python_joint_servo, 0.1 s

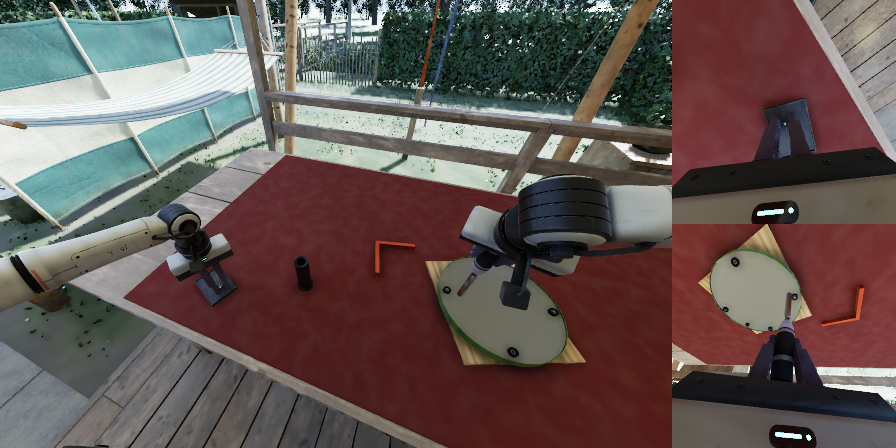R joints 112 52 -114 130 -116 88 -70, 464 -270 238, 49 -29 -83, 51 86 0, 31. L joints 56 58 -74 88 -107 77 -106, 464 370 18, -1 1 -100, -71 71 1, 15. Torso joints 383. Base. Camera 152 8 597, 72 7 -69, 9 -100 0
right.servo_j([1.960, 0.902, -1.985, 2.273, -2.023, 1.527, -1.220])
right.gripper.move(0.031)
left.servo_j([0.978, 1.010, -1.284, 1.529, -1.872, 1.344, -1.843])
left.gripper.move(0.015)
torso.move(0.383)
base.move(0.000, 0.000, 0.000)

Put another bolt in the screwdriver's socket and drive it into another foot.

right.servo_j([1.945, 0.773, -1.931, 2.273, -1.989, 1.536, -1.190])
right.gripper.move(0.000)
left.servo_j([0.984, 1.008, -1.280, 1.507, -1.871, 1.339, -1.863])
